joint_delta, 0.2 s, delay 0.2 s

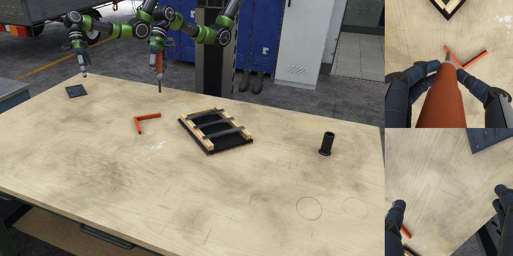R joints 38 27 85 37 -98 126, 543 -500 185, -10 10 -99, -88 -48 4, 126, tips 0 -75 146, 12 74 146, -12 74 147. L joints -34 28 93 -18 -83 -157, 592 -78 245, 3 0 -100, 99 -11 3, 20, tips 0 17 145, 12 -20 146, -12 -20 147. Torso joints 658. Base. Camera 1788 487 764, -80 -27 -53, -32 95 0

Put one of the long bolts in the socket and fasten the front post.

R498499504499500503500t500500500i500500500m500501500 L503499503502499498485t500478490i500518493m500519493 B487406474
